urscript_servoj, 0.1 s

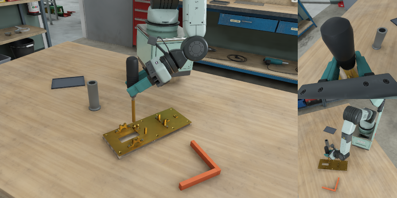R joints -79 50 2 113 -81 60 -18, 253 376 170, 83 -11 -54, -14 -99 -3, 41. Camera 400 960 506, -28 -80 -53, -95 31 4
servoj([-1.3812, 0.8642, 0.0408, 1.9740, -1.4196, 1.0440, -0.3188])
rq_move(143)

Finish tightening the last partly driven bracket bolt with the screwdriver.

servoj([-1.3837, 0.8661, 0.0421, 1.9714, -1.4169, 1.0476, -0.3190])
rq_move(251)
